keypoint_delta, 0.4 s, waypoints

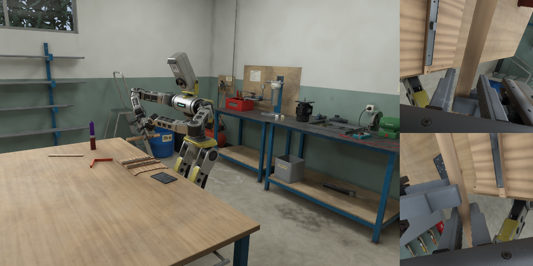R -339 515 1873, 41 71 -57, -41 71 58, 12. L -364 509 1845, -41 70 58, -41 -71 57, 31. Base. Camera 708, 1 25 97, 100 -3 0

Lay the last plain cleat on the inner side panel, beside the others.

R500500500499504503503497497 L500500500502503497498496502 B500500500
